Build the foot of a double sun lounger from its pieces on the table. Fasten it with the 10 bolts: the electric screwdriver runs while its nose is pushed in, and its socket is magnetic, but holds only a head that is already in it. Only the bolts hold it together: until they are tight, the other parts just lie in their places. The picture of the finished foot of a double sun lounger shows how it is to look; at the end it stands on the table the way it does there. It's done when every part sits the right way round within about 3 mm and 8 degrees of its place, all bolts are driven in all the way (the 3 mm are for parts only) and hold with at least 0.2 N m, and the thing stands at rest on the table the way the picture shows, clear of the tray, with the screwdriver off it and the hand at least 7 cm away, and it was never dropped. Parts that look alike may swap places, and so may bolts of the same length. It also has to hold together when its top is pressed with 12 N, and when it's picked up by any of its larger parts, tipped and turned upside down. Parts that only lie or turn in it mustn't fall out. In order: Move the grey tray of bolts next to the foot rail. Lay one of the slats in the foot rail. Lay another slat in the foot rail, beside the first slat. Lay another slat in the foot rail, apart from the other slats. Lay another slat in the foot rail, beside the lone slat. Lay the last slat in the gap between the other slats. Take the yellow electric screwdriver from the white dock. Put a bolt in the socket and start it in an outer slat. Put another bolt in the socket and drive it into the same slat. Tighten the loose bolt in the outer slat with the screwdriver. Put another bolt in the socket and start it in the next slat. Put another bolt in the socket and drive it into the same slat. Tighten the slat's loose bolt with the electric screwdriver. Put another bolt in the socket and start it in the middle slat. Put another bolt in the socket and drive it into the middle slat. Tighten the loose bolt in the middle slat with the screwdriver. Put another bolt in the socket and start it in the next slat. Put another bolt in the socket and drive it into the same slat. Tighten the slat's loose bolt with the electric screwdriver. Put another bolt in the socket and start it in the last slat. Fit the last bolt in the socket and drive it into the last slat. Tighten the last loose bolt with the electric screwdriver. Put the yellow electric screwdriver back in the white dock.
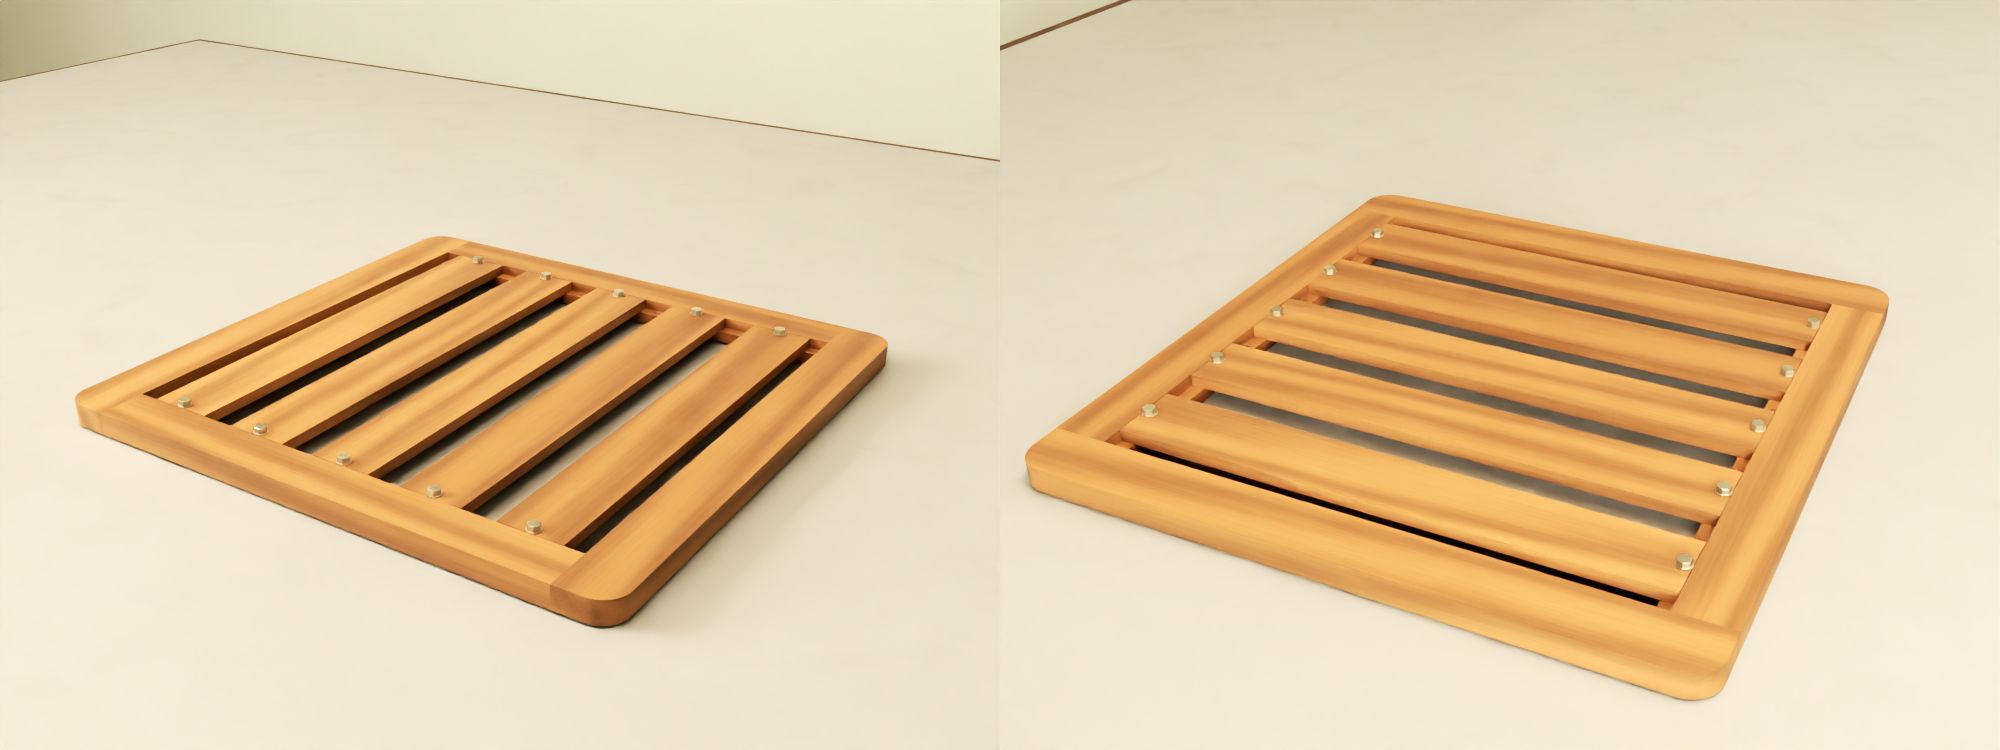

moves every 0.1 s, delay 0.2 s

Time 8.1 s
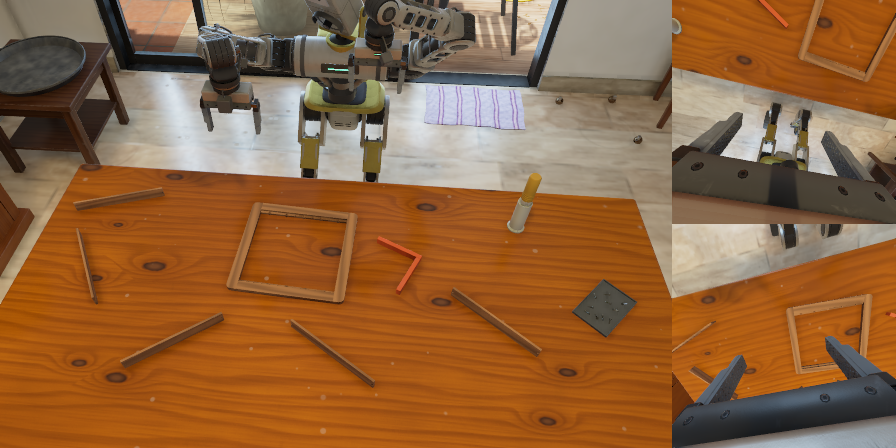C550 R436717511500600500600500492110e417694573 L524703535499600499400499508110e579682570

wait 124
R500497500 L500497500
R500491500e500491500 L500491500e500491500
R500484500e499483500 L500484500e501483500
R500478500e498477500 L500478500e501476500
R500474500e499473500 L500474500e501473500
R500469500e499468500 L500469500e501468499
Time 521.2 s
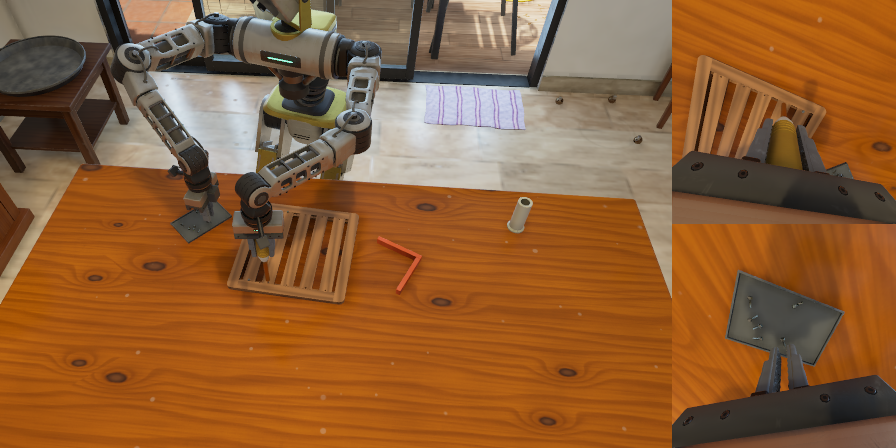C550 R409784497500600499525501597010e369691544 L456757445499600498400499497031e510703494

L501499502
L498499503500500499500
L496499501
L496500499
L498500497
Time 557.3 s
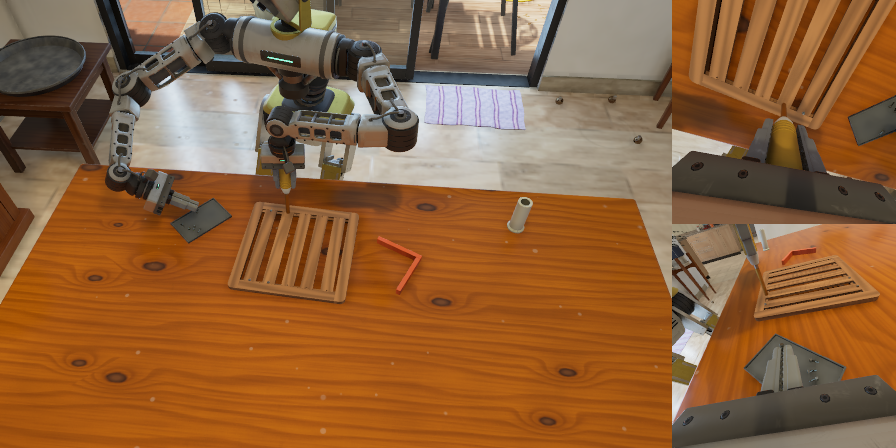C550 R402777500588548495494500400002e351731573 L465760505499600499400499497031e537703496

hold
hold
hold
L501505500
hold
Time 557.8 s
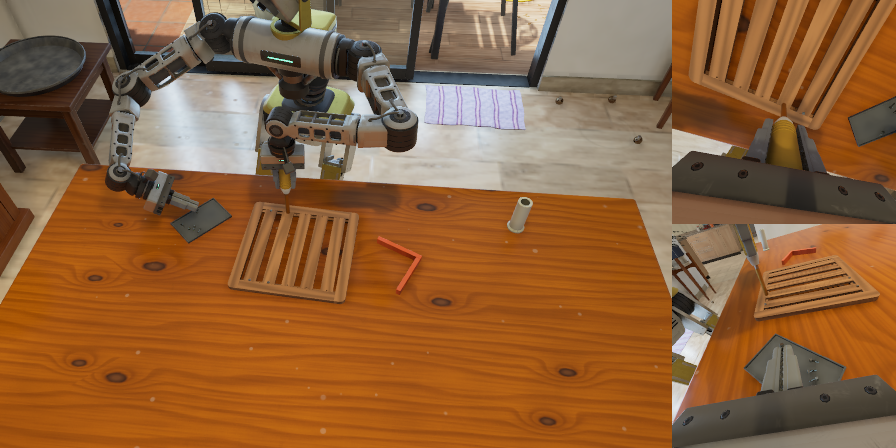C550 R402777500588548495494500400002e351731573 L465761505499600499400499496031e537703496

hold
hold
L501502501
L500499501
L501502501
L502507500
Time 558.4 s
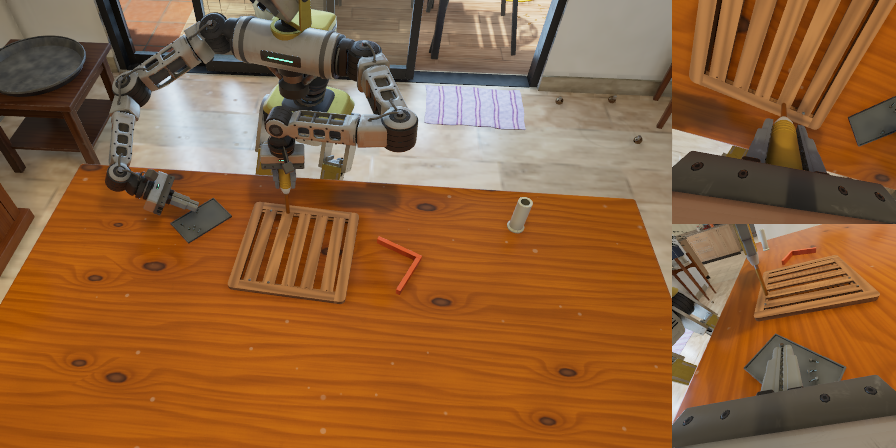C550 R402777500588548495494500400002e351731573 L465760505500600498400499497031e537702496

L502508500
hold
L502506500
hold
hold
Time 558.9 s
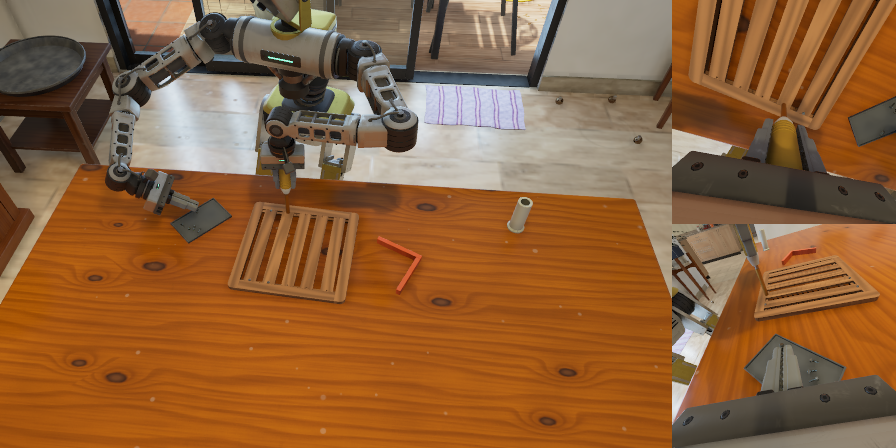C550 R402777500588548495494500400002e351731573 L465761505499600498400499497031e537703496

hold
hold
hold
hold
hold
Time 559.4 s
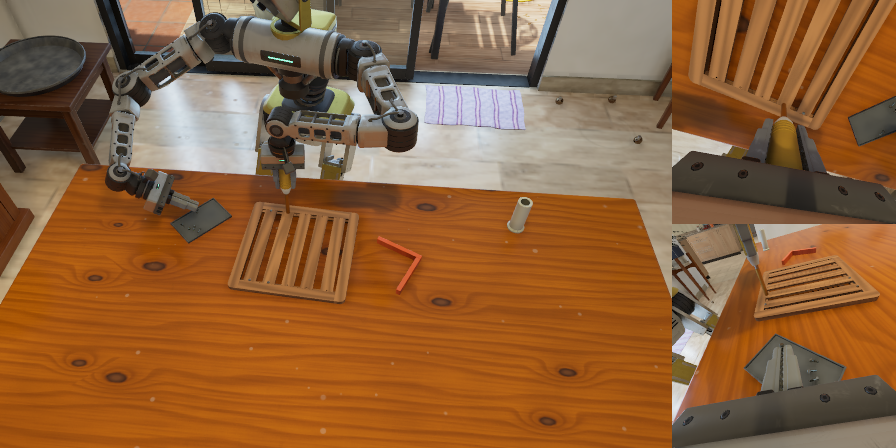C550 R402777500588548495494500400002e351731573 L465761505499600499400499497031e537703496

hold
L501503500
L501500500501500500500
L503499498502500502500
L507501496505500506500
L511502493507500510500
L514503491509500513500
L516505490510500515500
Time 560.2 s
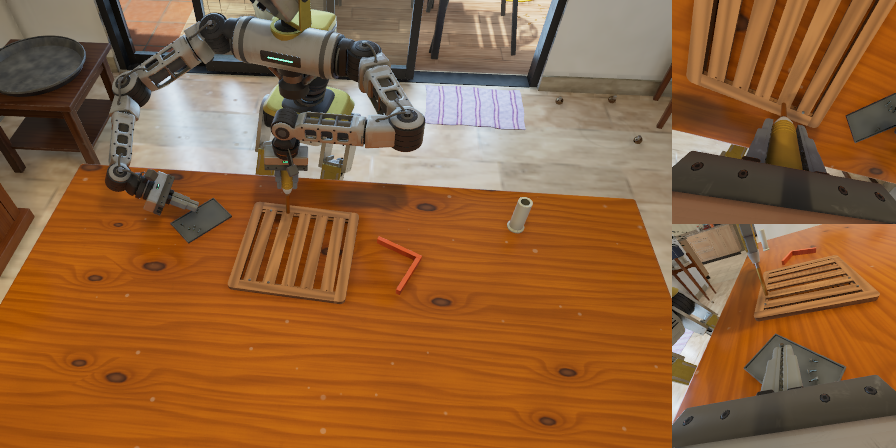C550 R402777500588548495494500400002e351731573 L467760504493600503400493497031e541703497

L516506490510500515500
L515506490510500514500
L514506491509500512500
L509501494505500507500
L503496498
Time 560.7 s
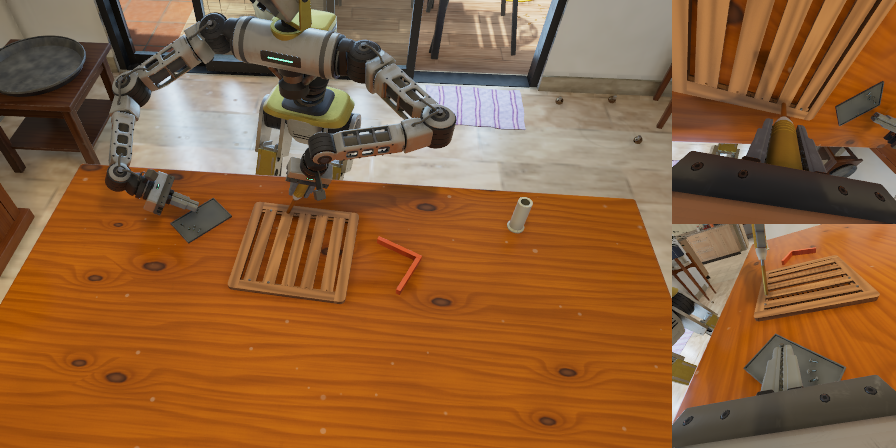C550 R402777500588548495494500400002e351731573 L474762499466591521406466493031e561710507

L496488500499500500500
L491483501499500501500
L480481500498499502500
L468482499496499502500e479492485
Re500500500 L457485499495499503500
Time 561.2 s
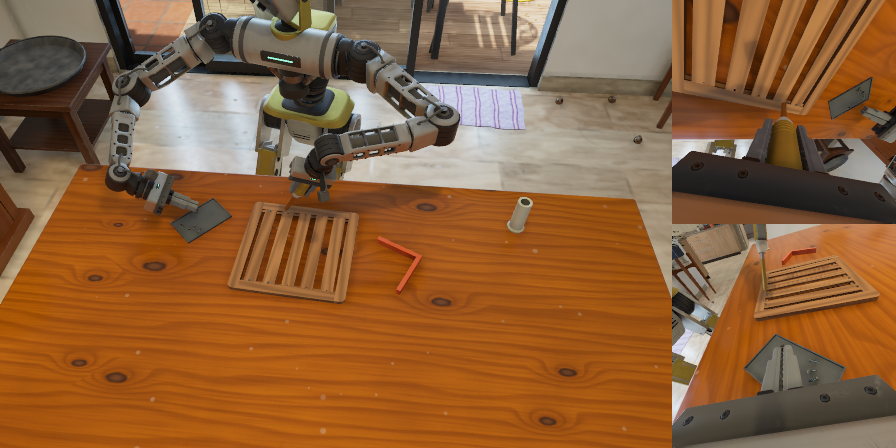C550 R402777500588548495494500400002e351731573 L473757498461589523408462492031e564710509

L451487500494498504500e464494480
L450488501494498504500
L450485501494498504500
L450487501495498504500
L448487499494498504500
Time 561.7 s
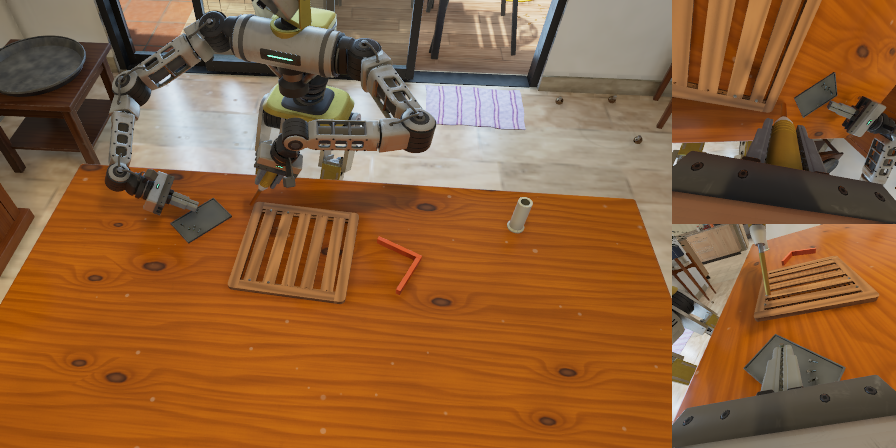C550 R402777500588548495494500400002e351730572 L449750498456589513410456494031e548706499

L451490499494499504500e457491491
L456494500495499503500
L465499500496499503500
L474505500
L485508500
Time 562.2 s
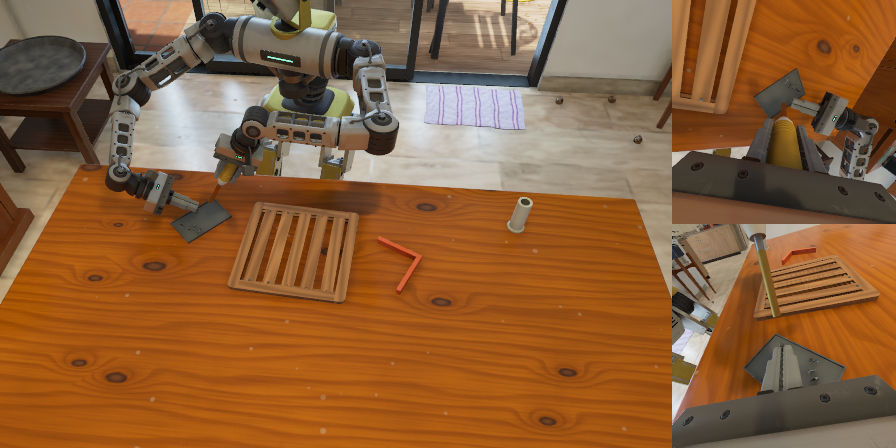C550 R402777500588548495494500400002e351731572 L422745498450587503413451496031e522703493

L493506499
L498503499
hold
hold
hold
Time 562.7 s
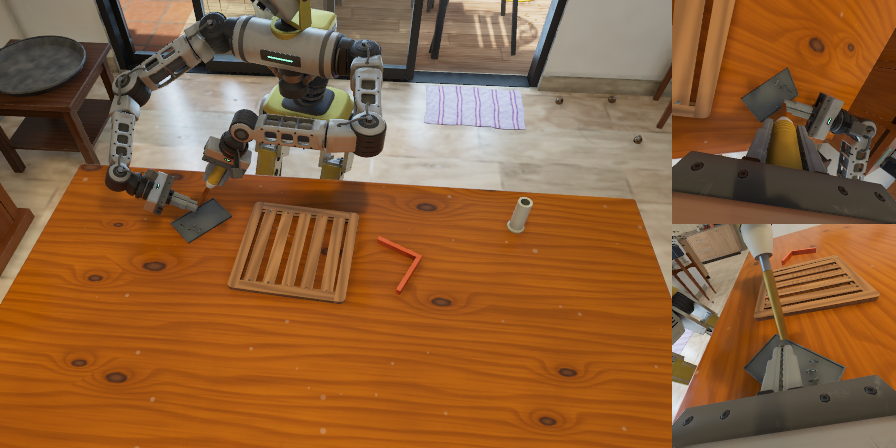C550 R402777500588548495494500400002e351731572 L418748497450586502414450497031e518704493

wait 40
L500499501
L500500502
L499500503
L498500503
L498501502
L499501501
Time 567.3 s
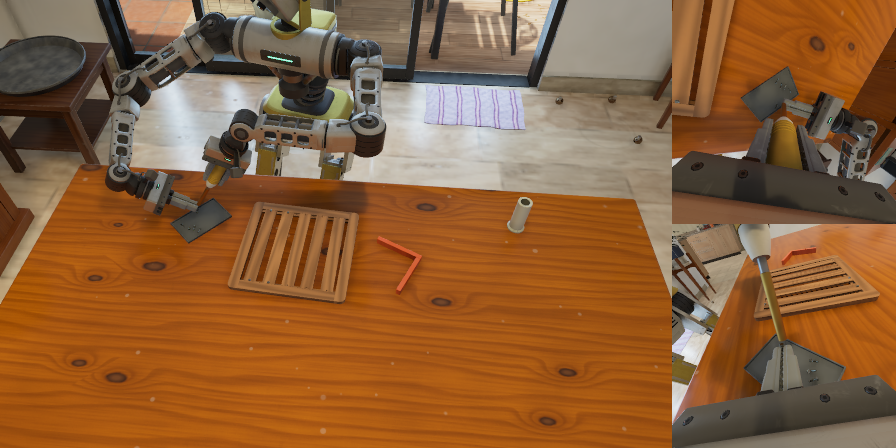C550 R402777500588548495494500400002e351731572 L418748498450586502414450497031e518705493

L499502500
L499502500
L499502500
L498502501
hold
